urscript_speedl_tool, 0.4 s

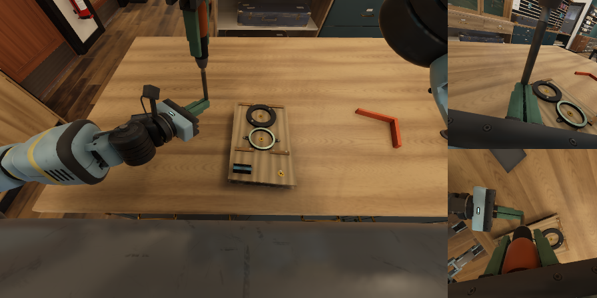R -48 160 341, -3 100 2, 27 -1 96, 37. L -56 312 334, 64 17 75, 76 0 -64, 2. Base. Camera 458, 0 86 51, 100 0 0

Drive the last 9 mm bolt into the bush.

speedl(in_tool([0.000, 0.000, 0.000, 0.00, 0.00, 0.00]), a=5) # right
rq_move(254) # right
speedl(in_tool([-0.011, 0.001, 0.001, 0.00, 0.00, 0.00]), a=5) # left
rq_move(255) # left
set_base([0.000, 0.000, 0.000])
